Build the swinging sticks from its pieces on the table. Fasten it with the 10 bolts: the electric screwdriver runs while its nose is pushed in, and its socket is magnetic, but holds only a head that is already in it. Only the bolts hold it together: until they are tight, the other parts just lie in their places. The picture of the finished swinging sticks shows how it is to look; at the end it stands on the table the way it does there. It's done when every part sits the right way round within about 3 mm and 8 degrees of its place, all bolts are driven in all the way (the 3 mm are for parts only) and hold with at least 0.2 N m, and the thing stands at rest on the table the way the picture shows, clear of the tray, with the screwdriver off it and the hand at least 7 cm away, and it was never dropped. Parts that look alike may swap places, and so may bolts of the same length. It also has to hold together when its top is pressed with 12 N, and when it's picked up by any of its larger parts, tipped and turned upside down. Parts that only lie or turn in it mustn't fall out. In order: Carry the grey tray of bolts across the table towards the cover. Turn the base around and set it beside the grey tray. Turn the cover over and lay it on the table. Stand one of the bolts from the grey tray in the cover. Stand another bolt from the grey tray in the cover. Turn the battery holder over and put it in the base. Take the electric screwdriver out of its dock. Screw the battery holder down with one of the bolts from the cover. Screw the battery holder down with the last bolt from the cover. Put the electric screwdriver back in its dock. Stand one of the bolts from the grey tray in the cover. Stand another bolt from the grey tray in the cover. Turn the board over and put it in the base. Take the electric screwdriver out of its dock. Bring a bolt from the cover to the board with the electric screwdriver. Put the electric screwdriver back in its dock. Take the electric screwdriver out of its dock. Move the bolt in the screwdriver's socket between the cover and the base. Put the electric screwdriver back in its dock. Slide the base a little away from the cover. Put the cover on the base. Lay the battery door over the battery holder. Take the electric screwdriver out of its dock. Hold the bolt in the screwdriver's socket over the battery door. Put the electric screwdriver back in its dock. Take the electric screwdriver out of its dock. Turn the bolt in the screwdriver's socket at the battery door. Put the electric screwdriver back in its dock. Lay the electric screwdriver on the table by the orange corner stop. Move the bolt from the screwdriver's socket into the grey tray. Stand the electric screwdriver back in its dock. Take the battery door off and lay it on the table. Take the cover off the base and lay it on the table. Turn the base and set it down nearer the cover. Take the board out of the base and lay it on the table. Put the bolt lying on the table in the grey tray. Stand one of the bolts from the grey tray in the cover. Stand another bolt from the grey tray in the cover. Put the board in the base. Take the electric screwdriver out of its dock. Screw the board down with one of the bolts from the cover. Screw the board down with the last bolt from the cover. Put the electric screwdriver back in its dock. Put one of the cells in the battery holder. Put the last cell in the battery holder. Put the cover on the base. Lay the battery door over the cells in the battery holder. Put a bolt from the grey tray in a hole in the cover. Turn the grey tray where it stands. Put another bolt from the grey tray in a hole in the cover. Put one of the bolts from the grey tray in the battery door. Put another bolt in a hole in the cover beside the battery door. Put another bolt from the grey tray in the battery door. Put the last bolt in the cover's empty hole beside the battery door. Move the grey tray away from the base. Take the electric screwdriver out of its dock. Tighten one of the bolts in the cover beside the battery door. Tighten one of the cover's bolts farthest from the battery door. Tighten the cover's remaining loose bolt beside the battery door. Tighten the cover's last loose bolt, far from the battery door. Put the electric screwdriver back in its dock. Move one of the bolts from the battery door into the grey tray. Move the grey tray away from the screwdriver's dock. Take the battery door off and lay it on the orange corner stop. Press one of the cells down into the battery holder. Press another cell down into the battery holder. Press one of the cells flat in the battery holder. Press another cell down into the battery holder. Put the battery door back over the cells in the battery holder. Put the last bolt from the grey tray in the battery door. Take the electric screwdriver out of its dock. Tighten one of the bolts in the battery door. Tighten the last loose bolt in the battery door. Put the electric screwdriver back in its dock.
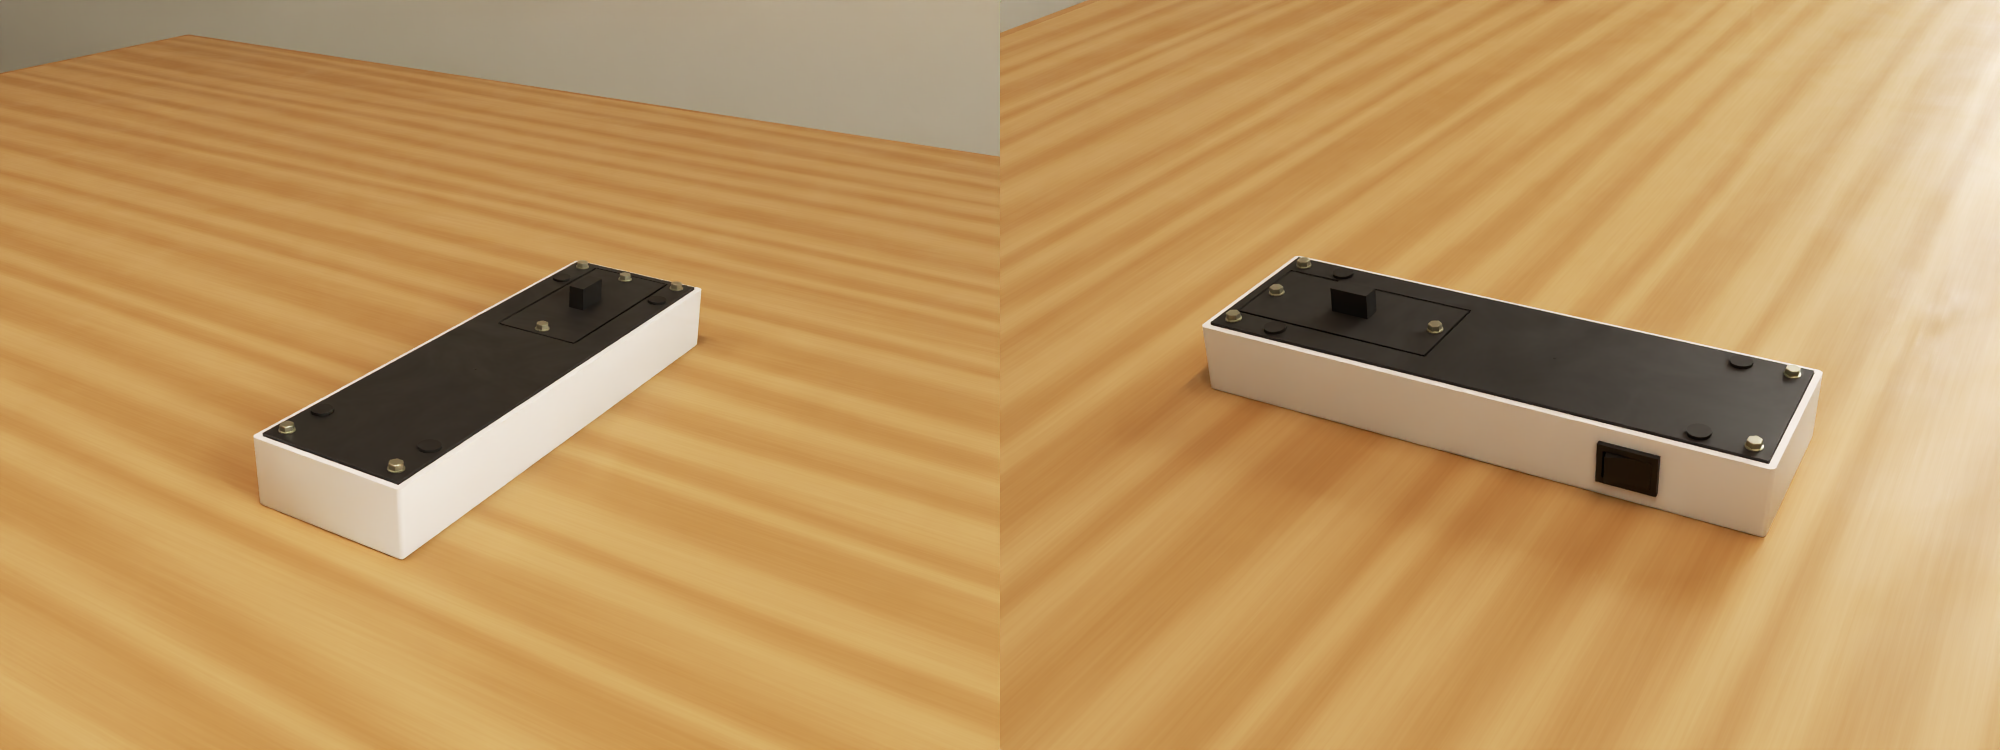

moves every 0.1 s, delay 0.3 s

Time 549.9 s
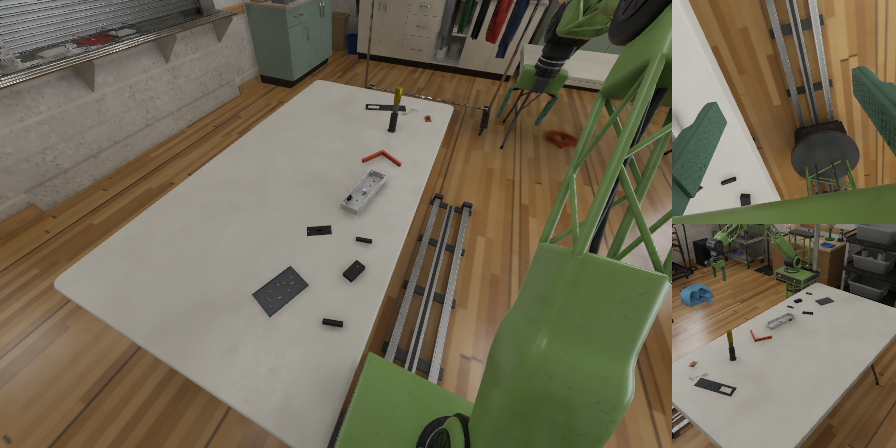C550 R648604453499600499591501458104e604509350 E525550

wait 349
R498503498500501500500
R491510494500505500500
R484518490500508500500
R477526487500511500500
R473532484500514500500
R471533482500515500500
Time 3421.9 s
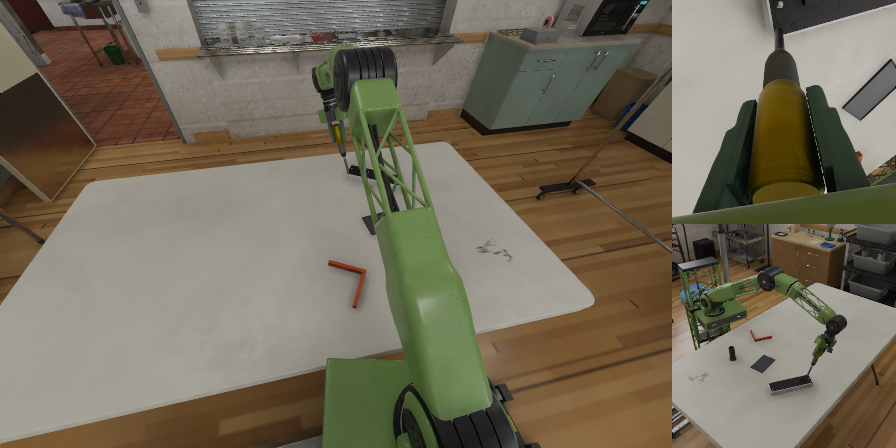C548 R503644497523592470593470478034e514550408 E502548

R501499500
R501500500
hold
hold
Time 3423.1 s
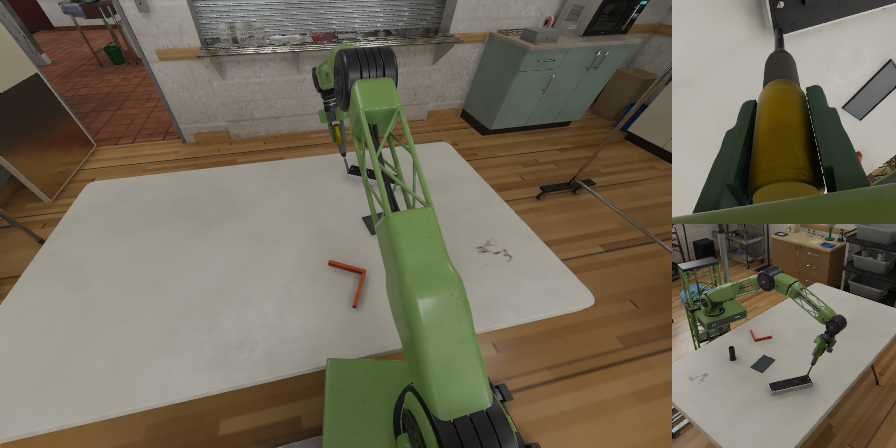C548 R504644497523593470593470478034e514550409 E502548

R511497492505500508500
R511497493505500508500
R511497493505500509500
R512498493505500509500
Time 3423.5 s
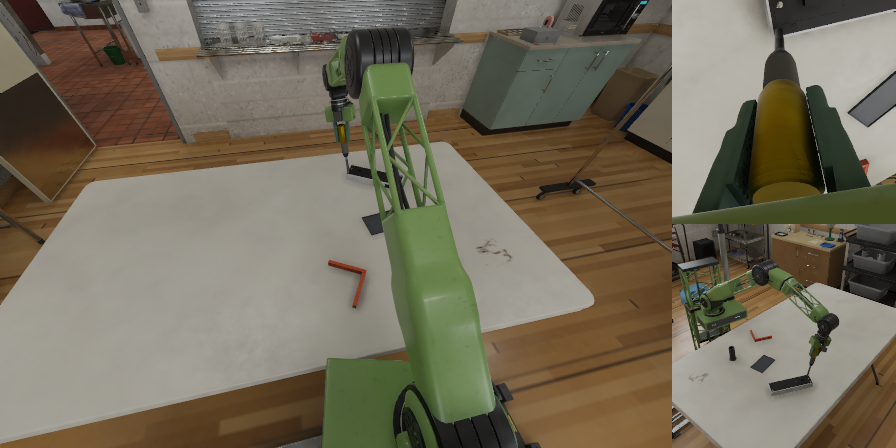C548 R508643495511596476596483476034e521540404 E502548

R510498495503500507500
R504498498501500503500
hold
hold
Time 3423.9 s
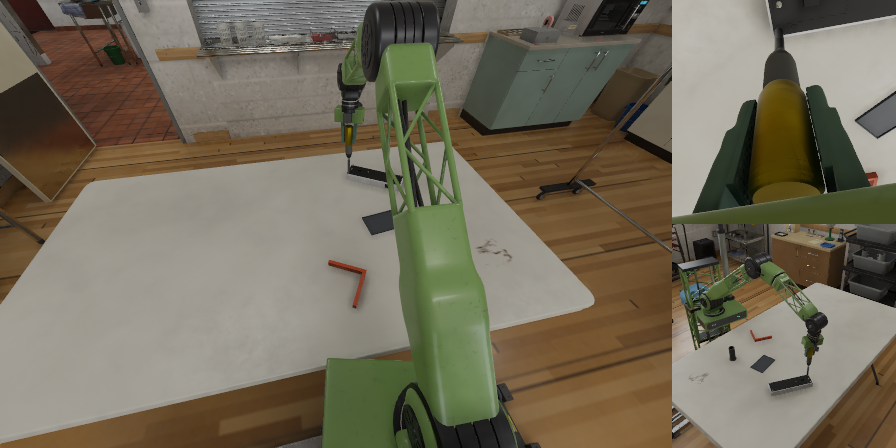C548 R513642492498599484597498476034e529530398 E502548

hold
hold
hold
hold
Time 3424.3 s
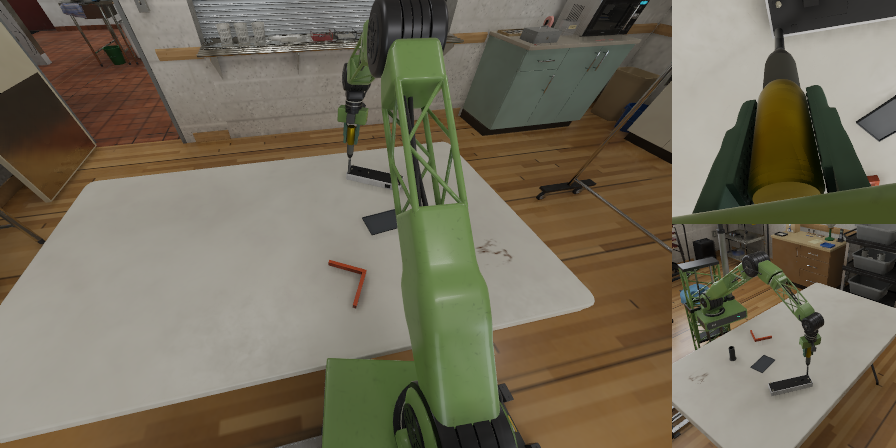C548 R514642492496599485597501476034e530528397 E502548

hold
hold
hold
hold
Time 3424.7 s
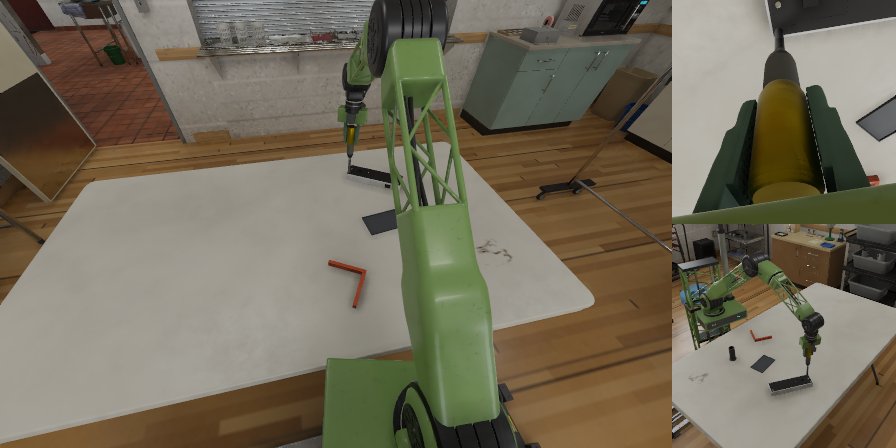C548 R514642492496599485597501476034e530528397 E502548

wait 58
R499500500
hold
R499500500
R500500500
R501502500
R501503500
R501504501
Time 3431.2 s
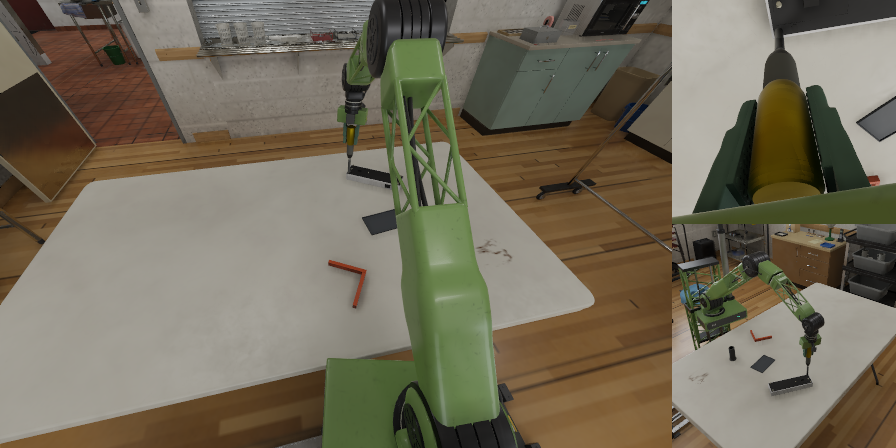C548 R513642492496599485597500475034e530529397 E502548

hold
R500503500
R500503499
hold
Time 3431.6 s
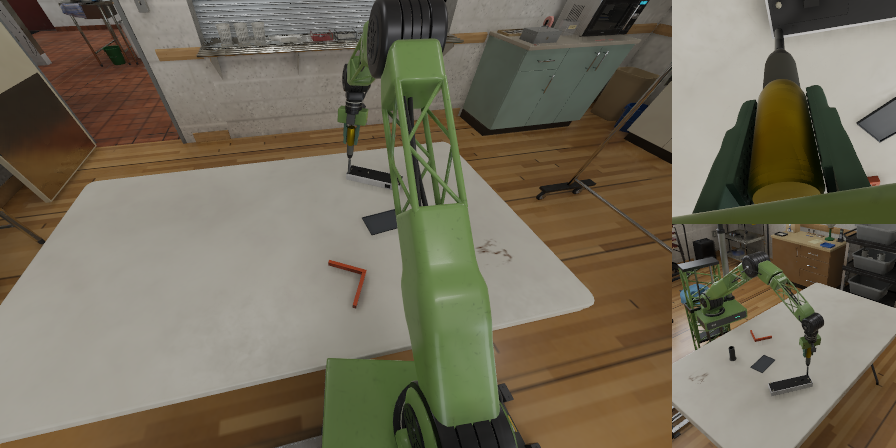C548 R514642492495599485597501476034e530529398 E502548

R501503500
hold
R500503500
hold
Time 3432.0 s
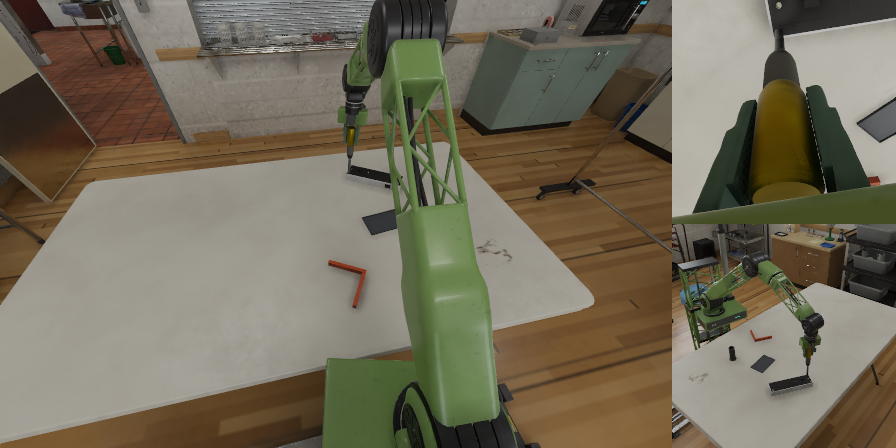C548 R513643492495599485597501476034e530529397 E502548

hold
R500503501
R500504501
R501504500
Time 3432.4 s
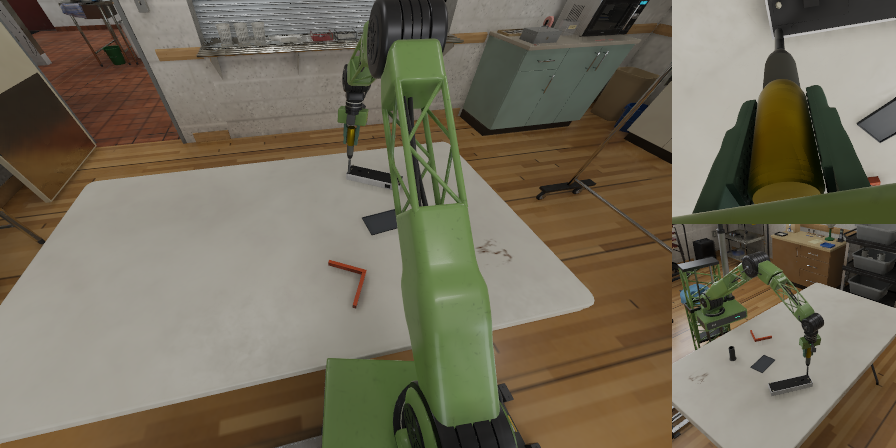C548 R514643492495599485597501475034e530529397 E502548

R501504500
hold
hold
hold
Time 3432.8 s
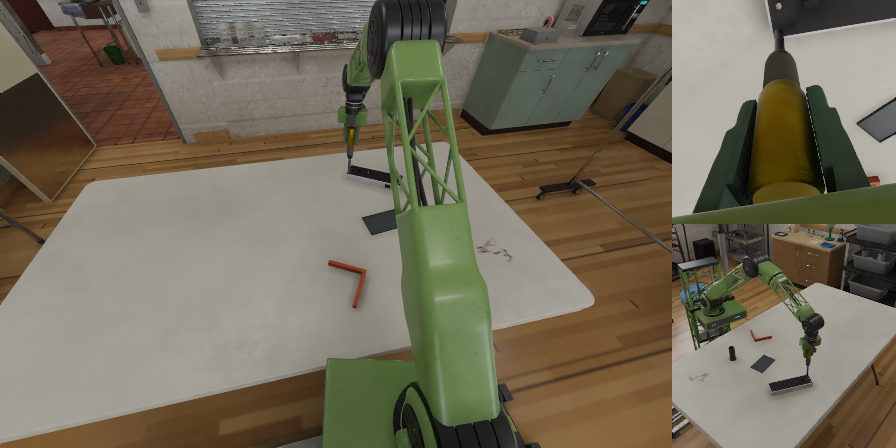C548 R514643492495599485597501476034e530529398 E502548

hold
hold
hold
hold
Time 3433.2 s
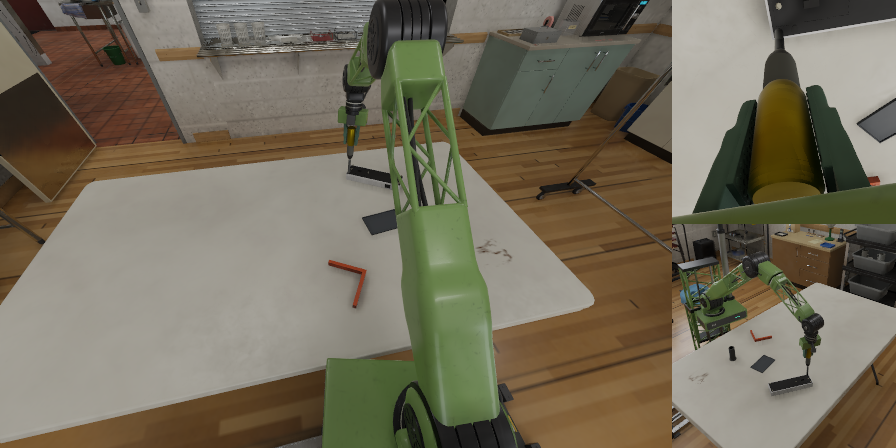C548 R514643492495599485597501476034e531529398 E502548

hold
hold
hold
hold
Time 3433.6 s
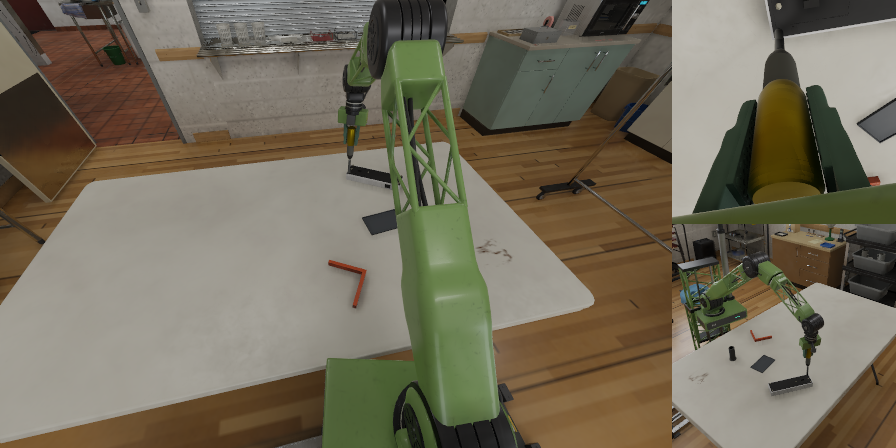C548 R514643492495599485597501476034e531529398 E502548

hold
hold
R500504500
hold
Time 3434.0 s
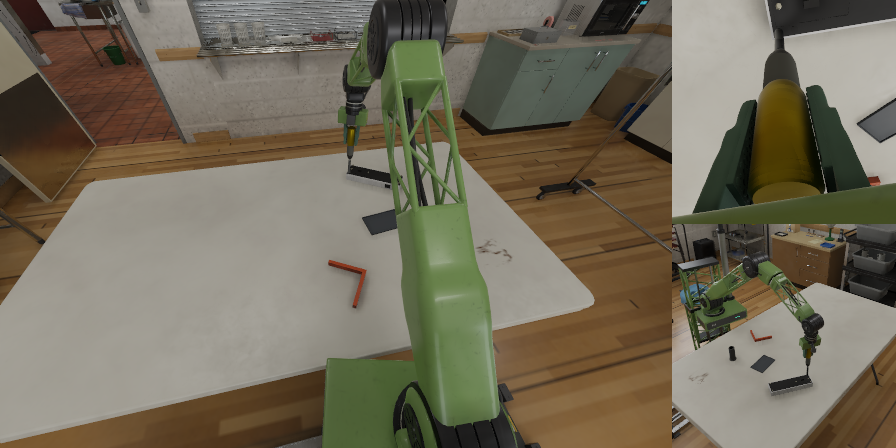C548 R514643492495599485597501476034e531529398 E502548

hold
hold
hold
hold
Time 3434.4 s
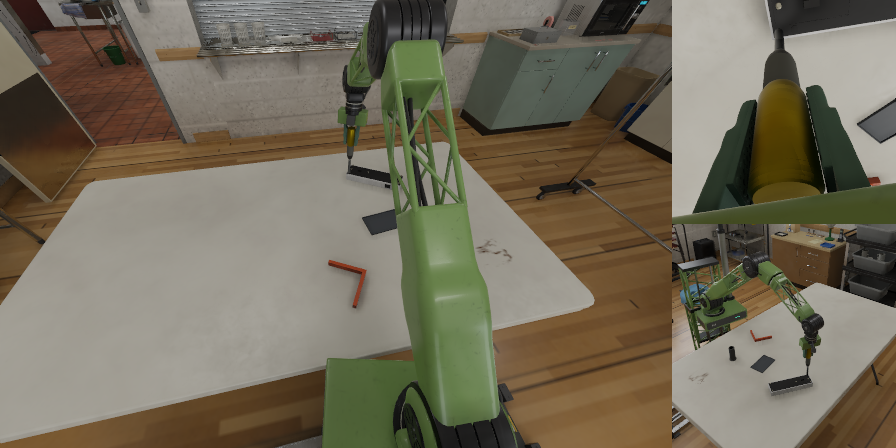C548 R514643492495599485597501476034e530529398 E502548

hold
hold
hold
hold
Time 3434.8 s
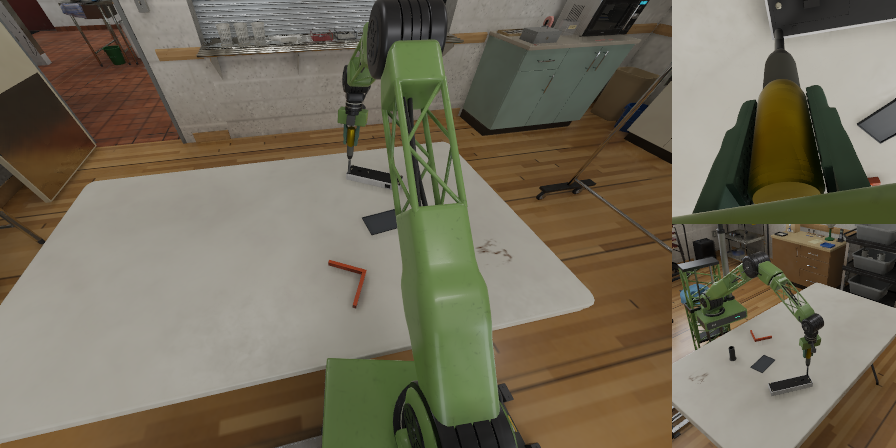C548 R514643492495599485597501476034e530529398 E502548

hold
hold
R500504500
hold
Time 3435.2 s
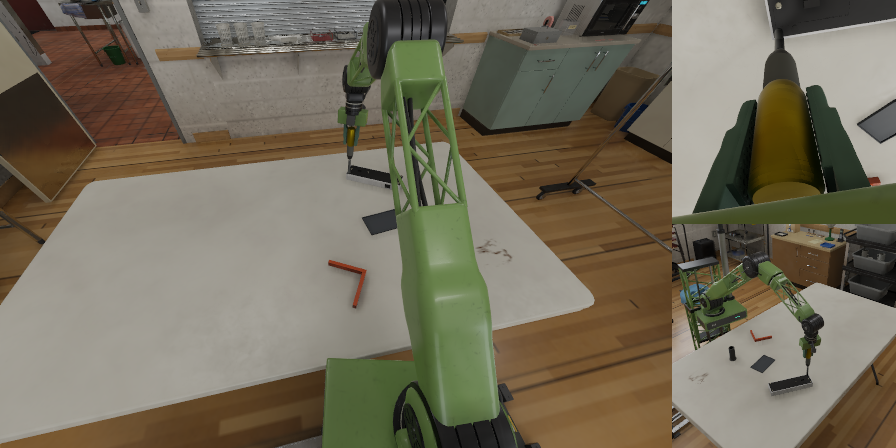C548 R514643492495599485597501476034e530529398 E502548

hold
R501504501
hold
hold
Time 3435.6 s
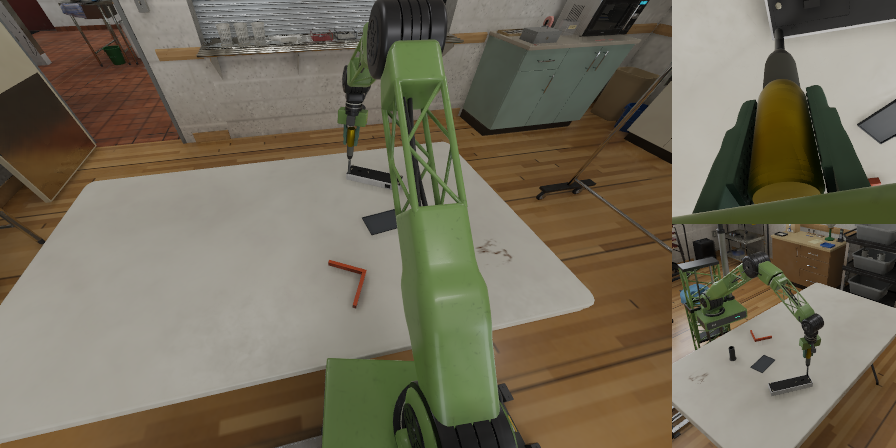C548 R513644492495599485597501476034e530529398 E502548

hold
hold
hold
hold
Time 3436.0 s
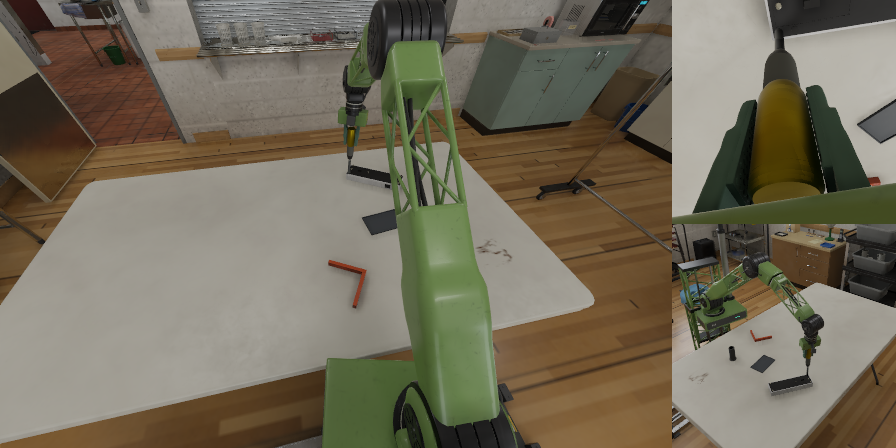C548 R514644492495599485597501475034e531530398 E502548

hold
hold
hold
hold
